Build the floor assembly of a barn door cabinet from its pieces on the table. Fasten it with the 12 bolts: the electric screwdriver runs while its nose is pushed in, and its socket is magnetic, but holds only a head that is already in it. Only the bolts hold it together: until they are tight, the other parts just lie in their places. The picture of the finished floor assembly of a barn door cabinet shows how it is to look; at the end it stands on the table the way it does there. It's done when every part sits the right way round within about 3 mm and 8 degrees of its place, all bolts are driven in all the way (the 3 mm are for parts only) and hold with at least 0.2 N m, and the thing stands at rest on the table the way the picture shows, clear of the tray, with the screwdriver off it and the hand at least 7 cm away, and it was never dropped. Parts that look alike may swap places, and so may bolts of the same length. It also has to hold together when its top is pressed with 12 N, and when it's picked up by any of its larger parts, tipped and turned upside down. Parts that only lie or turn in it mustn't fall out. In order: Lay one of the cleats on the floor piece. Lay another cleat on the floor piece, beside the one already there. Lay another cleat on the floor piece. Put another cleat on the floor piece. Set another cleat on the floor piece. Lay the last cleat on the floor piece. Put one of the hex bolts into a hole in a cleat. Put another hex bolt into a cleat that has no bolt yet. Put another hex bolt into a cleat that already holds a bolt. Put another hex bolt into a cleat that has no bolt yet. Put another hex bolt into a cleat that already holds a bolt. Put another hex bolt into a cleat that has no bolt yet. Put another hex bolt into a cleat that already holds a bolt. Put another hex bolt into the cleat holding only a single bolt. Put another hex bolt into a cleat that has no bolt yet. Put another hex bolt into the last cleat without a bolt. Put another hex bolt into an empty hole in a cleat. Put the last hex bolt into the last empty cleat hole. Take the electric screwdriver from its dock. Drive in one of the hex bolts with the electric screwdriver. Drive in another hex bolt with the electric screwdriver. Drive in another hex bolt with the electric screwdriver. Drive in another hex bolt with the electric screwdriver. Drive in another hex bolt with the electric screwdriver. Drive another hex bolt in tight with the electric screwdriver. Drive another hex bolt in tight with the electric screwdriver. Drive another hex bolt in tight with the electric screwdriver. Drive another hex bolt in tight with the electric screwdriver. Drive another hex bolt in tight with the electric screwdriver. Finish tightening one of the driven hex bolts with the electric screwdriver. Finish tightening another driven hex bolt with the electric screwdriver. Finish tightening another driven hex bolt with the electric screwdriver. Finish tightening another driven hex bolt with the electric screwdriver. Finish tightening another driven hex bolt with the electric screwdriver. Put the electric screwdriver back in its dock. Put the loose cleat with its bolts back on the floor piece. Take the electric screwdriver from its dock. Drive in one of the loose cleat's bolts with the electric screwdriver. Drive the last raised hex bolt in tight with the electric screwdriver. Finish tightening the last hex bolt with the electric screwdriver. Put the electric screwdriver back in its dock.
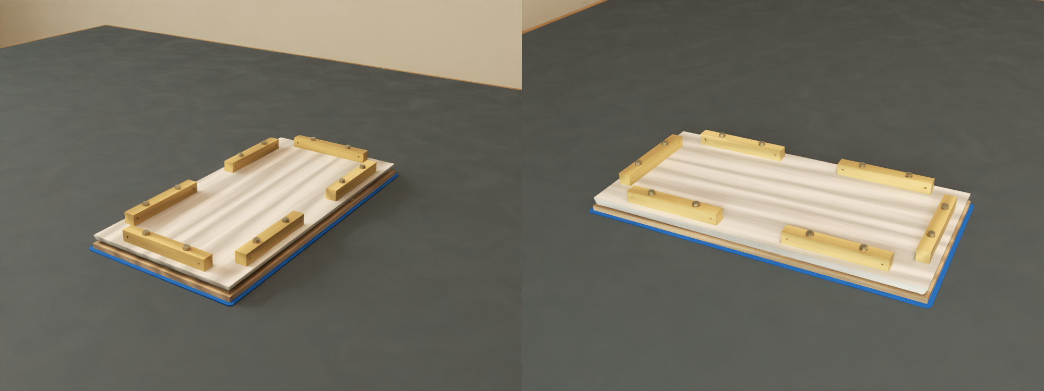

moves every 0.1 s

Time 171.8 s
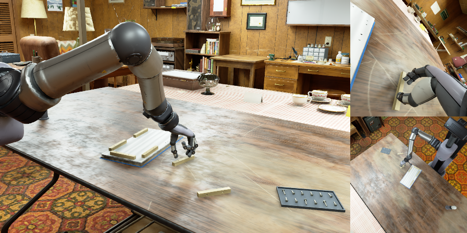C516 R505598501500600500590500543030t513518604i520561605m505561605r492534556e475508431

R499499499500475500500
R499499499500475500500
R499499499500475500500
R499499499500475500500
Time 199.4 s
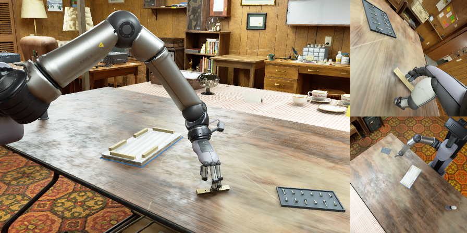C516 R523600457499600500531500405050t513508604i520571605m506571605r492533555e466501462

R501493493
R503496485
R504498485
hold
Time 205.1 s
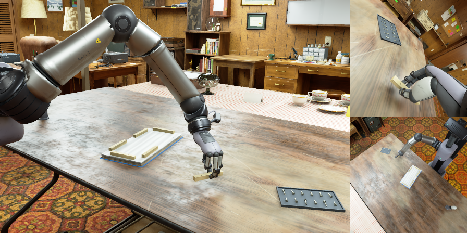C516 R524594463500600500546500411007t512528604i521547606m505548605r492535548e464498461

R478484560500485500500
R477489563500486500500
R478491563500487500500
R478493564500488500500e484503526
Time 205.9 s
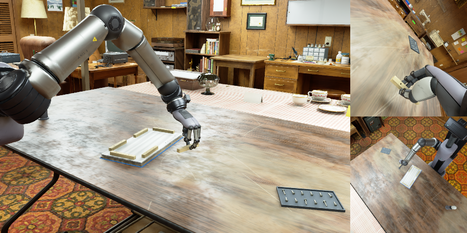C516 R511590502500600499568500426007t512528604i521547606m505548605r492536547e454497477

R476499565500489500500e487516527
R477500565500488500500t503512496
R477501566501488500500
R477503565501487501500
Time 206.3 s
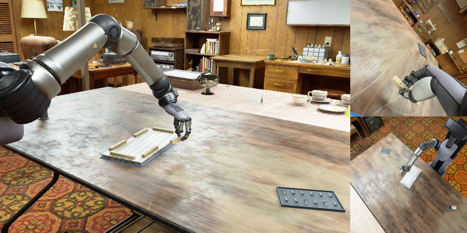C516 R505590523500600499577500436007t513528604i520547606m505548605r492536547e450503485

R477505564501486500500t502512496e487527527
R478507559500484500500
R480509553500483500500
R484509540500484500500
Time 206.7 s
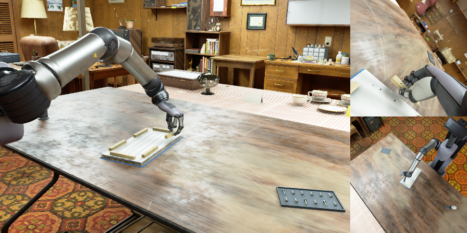C516 R499592539500600499585500447007t513528604i520547606m505548605r492536547e447512493

R489509527501487500500
R494506515501491500500
R497503507
hold
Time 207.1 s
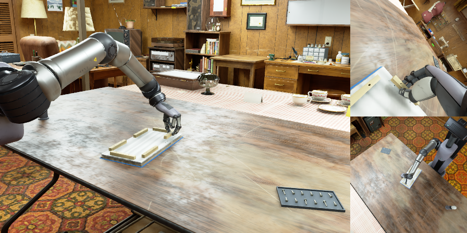C516 R496595547500600499591500458007t513528604i520547606m505548605r492536547e445515496

hold
hold
Rt501512496
hold
hold
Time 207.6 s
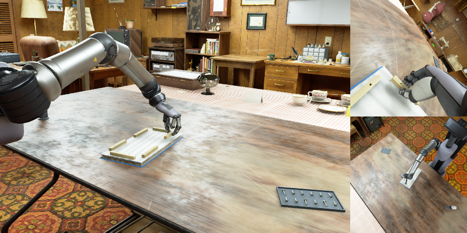C516 R496595547500600500591500458007t513528604i520547606m505548605r492536547e445515496

hold
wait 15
R499500500
R500504499500503500500t502512496
R501507499500505500500
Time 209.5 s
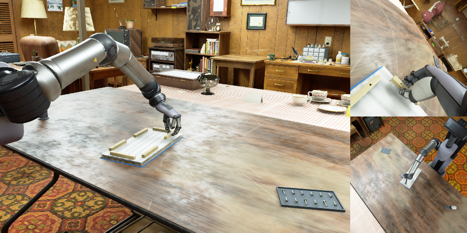C516 R497596547499600500590500457007t513528604i520547606m505548605r492536547e446516496

R501509499
R500508499
R499506500
R499503500500501499500
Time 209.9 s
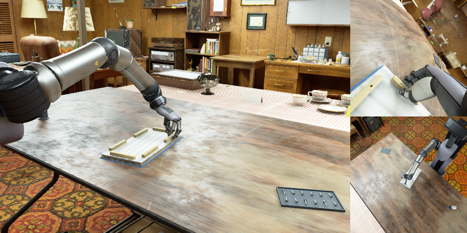C516 R497598547499600500589500454007t513528604i520547606m505548605r492536547e446519496

hold
hold
hold
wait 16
R498499500500501500500
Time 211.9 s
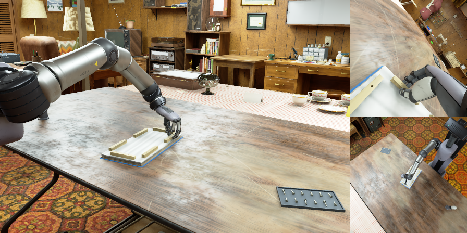C516 R497599547500600500589500453007t513528604i520547606m505548605r492536547e446519497

hold
hold
R498499500500501500500
hold
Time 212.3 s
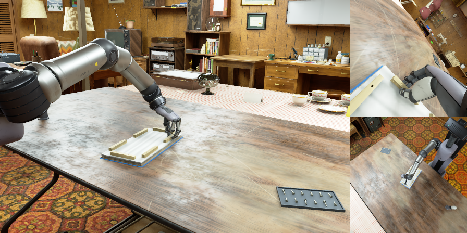C516 R497599547500600500588500452007t513528604i520547606m505548605r492536547e446519497

R499499500
R499500500
hold
hold
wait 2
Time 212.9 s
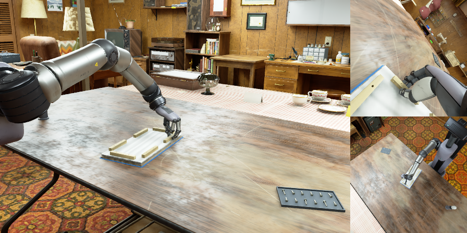C516 R497599547500600499588500452007t513528604i520547606m505548605r492536547e446520497

Rm500494497
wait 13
Rm500495498
hold
Rt501506498i499496499m500497499
Rt500499500i500499500m499500500
Rt500499500i500501500m500501500
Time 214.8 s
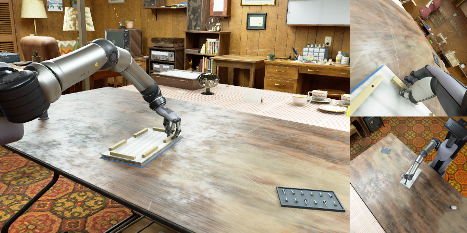C516 R497599547500600499588500452008t513527604i520547606m505548606r492536547e446520497

Rt500498500i500503500m500503500
Rt500497500i500504500m500504500
Rt500492500i500511500m500509500r500499502
Rt500494500r500499504
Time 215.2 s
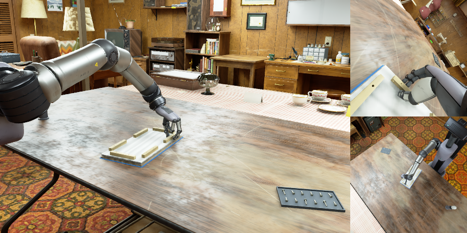C516 R497599547500600499588500452021t512521604i520555606m505555606r492535548e446520497

Rt500497500r500498505
Ri500502500r500499505
Rr500499504
R499497500r500500503
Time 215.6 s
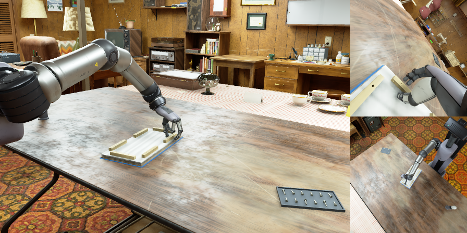C516 R497599547500600499588500452026t512520604i520559606m506559606r492534554e446520497

R500493500
R503485498
R508476495
R512471492
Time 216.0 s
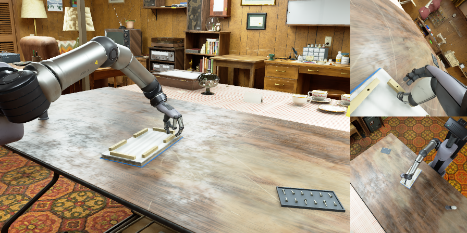C516 R498594546500600499588500452026t512520604i520559606m506559606r492534555e446518496

R515472491
R512479492e503489494
R508487495
hold
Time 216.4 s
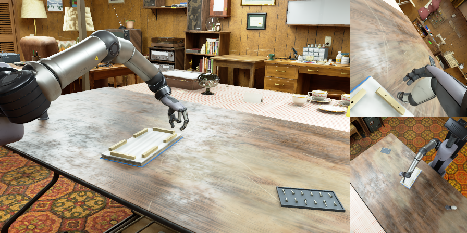C516 R502589544500600500588500452026t512520604i520559606m506559606r492534555e447514494

hold
hold
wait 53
B500496500
B500485500
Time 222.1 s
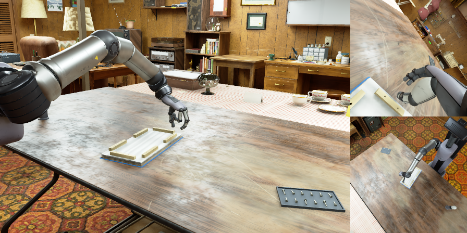C516 R502588544500600499588500452026t512520604i520559606m506559606r492534555e448514493

B500470500
B500455501
B500445501
B500439501
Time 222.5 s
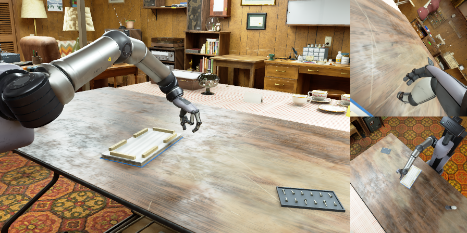C516 R515588534500600499588500452026t512520604i520559606m506559606r492534555e460514483

B500438500
B500442500
B500449500
B500460501
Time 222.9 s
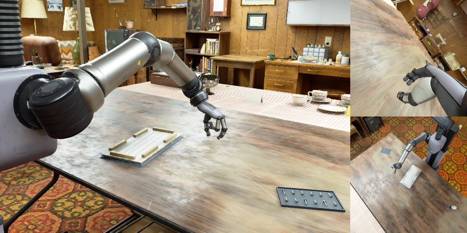C516 R534588519500600500588500452026t512520604i520559606m506559606r492534555e479514469

R497498501 B500474500
hold
hold
hold
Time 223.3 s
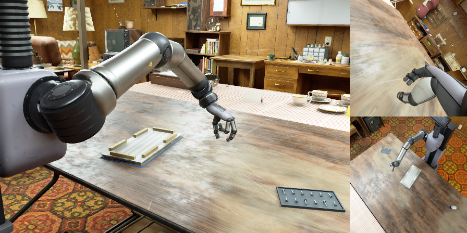C516 R539588515500600500588500452026t512520604i520559606m506559606r492534555e484513465

hold
hold
hold
hold
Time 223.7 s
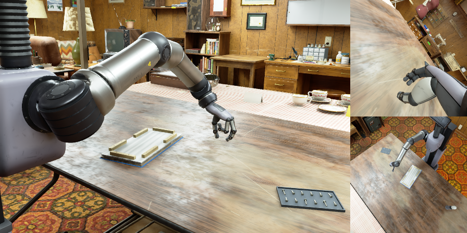C516 R539588515500600500588500452026t512520604i520559606m506559606r492534555e484513465

hold
hold
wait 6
Rt500496501i499505501m499496497
Rt500487501i497515501m499485487
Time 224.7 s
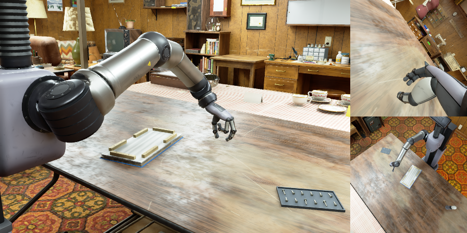C516 R539588515500600499588500452027t512519605i520560606m505558605r492534555e484513465

Rt500477500i497524499m499478471
Rt501475498i495523497m500485468
Rt501481498i495516497m501494473
Rt500490498
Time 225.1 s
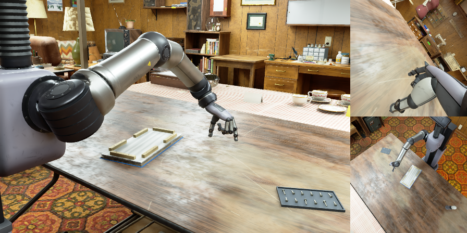C516 R539588515500600499588500452052t513496605i516585605m504537573r492534555e484513465

Rm500499493
Rm500500497
hold
hold
R500499499t500507501i499496501
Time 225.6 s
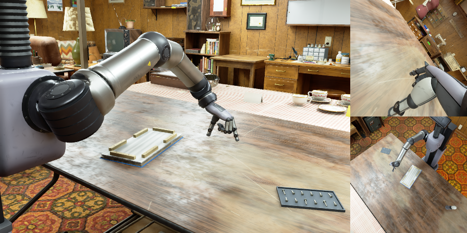C516 R539588515500600499588500452061t512490603i513589604m505537563r492534555e484513465

R502498494501499499500t500511498i499490499
R506497487502497499500t500514493i499489497
R512496474504495498500t500513487i500486487
R517496462504493498500t501510489i501489488
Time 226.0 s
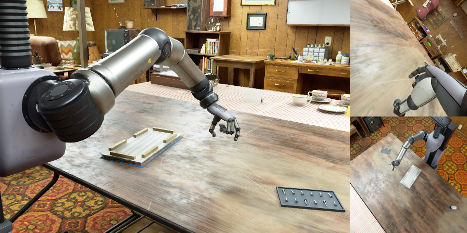C516 R540588513501600501589500454041t513503600i512577602m505537563r492534555e485510462

R522496451505493498500t501511493i501490491
R525496445504493498500t501510497i501490497e508466468
R527498442504494499500t501511499i501489500
R528500441504494499500t501510499i502488500
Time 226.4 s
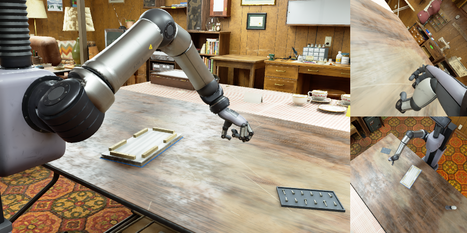C516 R549587497503600506592500461019t514518591i514561592m505537563r492534555e488499453

R528501441504495499500i501488500
R527502442503495499500t500504500i500495500e509485472
R528502443503495499500t500505500i500496500
R528502444503495499500i500499500
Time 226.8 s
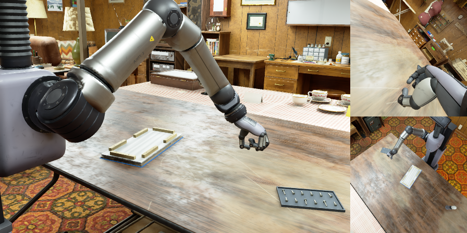C516 R558587478503599510594500467006t514526590i515551592m505537562r492534555e491494443

R529502443503496499500t500497499i501496498m500500499
R529503442503496499500t500499498i501493497m500500497r500500498e512496476
R529503442503496499500t500502498i501493497
R528503443503495499500m500500497r500500497
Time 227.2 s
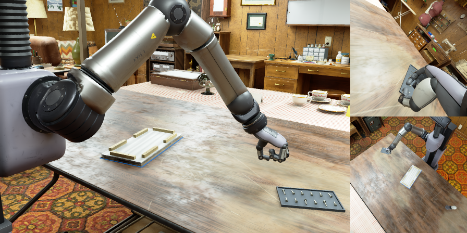C516 R566588463504599514596500471003t514526589i516546590m505537560r492534554e495492435

R528503443503495499500m500500497
R528504443504494498500t501503500i500499500r500500498
R528505445505493498500t500501502i499506503m500499503r500500503e514511489
R527506449505493498500i499506503e514515497
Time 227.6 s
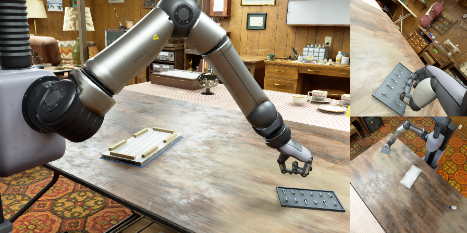C516 R576590443504598518597500478000t515530589i516544590m505537558r492534552e500494428

R522506460505493499500e514515495
R516505470504494499500m500500502
R509503483
Rm500501501
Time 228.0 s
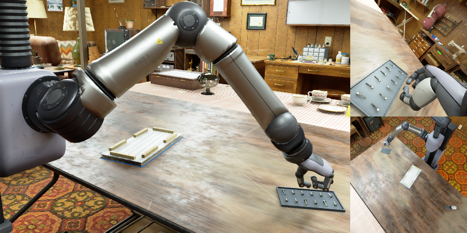C516 R582592432503597523599500484000t515530590i515549592m505536562r492534555e504498426

R501499497
hold
hold
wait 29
R499499500500501500500
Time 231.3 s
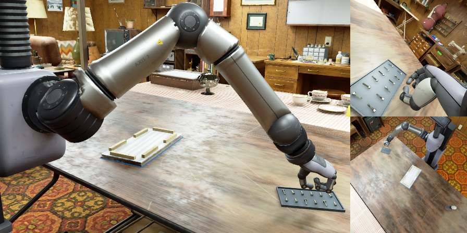C516 R582592431504597524599500485001t515530590i515549592m505537562r492534555e504498426

R499499501500504500500
R499497501500508500500
R499495502500514500500e494499515
R501494502500518500500
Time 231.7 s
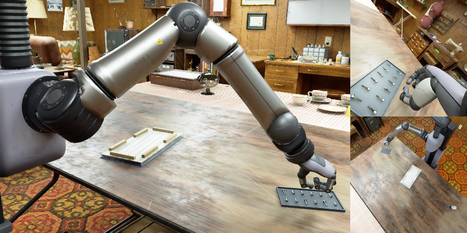C516 R583592432505597524598500478001t515530590i515549592m505537562r492534555e504498427

R503494503500521500500
R506496505500523500500
R509498508500523500500
R515502512500522499500
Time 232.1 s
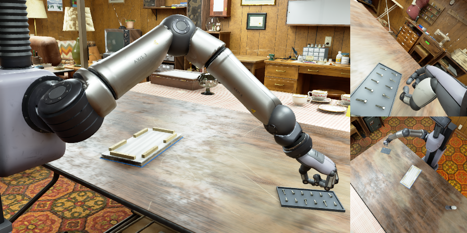C516 R585590432510597522590501456001t515530590i515549592m505537562r492534555e499506446

R521506517500518499500
R526511519500510499500
R528515519500500500500
R526516516500491500500
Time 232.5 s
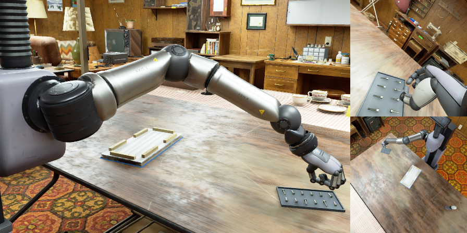C516 R592593438513597520583500444001t515530590i515549592m505537562r492534555e499522456

R521516513500484500500
R515513510501479499500
R510511507501477499500
R507508505501477499500e519491468
